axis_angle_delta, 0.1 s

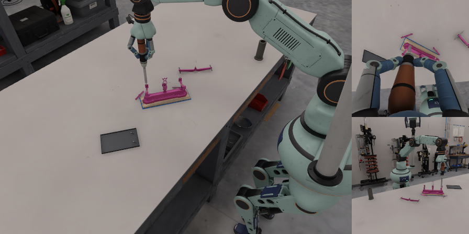R 643 131 233, 3 3 -100, -64 -76 -4, 21, tips 0 -26 145, 14 6 143, -14 7 143. Base. Camera -13 787 836, 42 -55 -73, -80 -60 -1

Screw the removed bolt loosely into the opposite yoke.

position: -0.1 0.0 -0.4; rotation: 0.14 -0.99 -0.09 0.1; gripper: 0.7; thumb: 0.0 3.0 -1.7; index: -2.1 -2.0 -1.9; middle: 2.1 -1.8 -1.8
